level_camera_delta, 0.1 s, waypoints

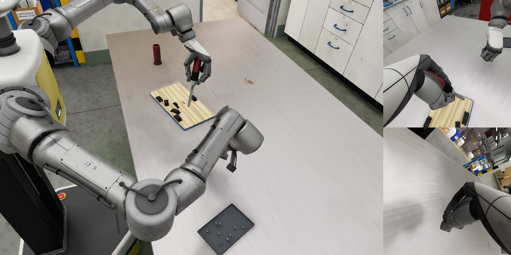R 95 745 673, 20 93 31, -82 -1 57, 0, tips 19 46 122, 20 57 123, 7 48 69, -11 46 62. L 10 590 920, -24 93 -28, -96 -18 20, 19, tips 15 -31 133, 20 -68 135, 4 -66 133, -11 -46 60. Base. Camera 794, 0 67 74, 100 0 0

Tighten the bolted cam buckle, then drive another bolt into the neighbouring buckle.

R492510513521488486500t498505498i500497499m500500500r500499500 L538500467490492505486t496457478i502526489m501515493r500501501 B500499500
